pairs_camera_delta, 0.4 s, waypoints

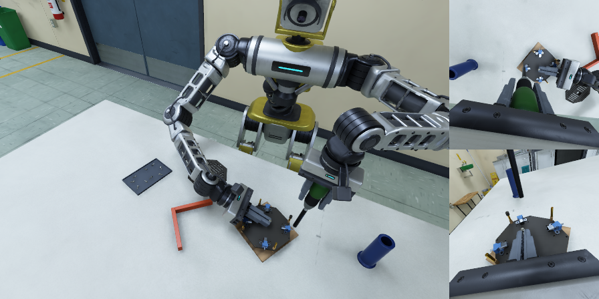R 121 211 693, 84 54 2, -38 61 -69, 3. L 205 116 547, -11 71 69, -87 -41 28, 36. Base. Camera 658, 4 -73 -68

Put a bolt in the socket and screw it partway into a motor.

R: position x=+0 y=+2 z=+3 rotation rx=+0.3 ry=-0.4 rz=+0.3 grip=+3 | L: position x=-31 y=+0 z=+32 rotation rx=+3.6 ry=-6.3 rz=+7.4 grip=-10 | base forward=+0 left=+0 turn_left=+0.0
